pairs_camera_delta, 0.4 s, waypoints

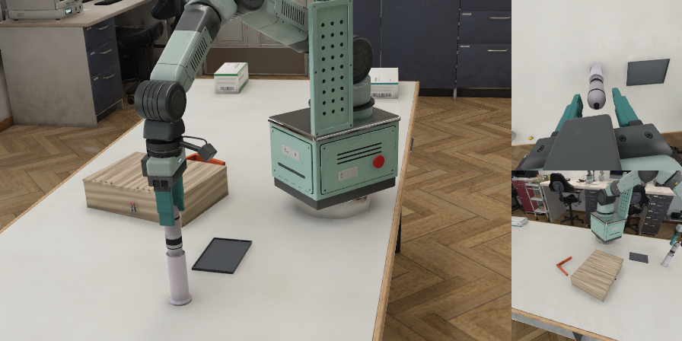R -163 80 1378, 5 93 37, 18 -37 91, 56. Camera 772, -5 -93 -37

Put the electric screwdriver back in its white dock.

position x=-3 y=-55 z=-20 rotation rx=-0.2 ry=+0.2 rz=-0.2
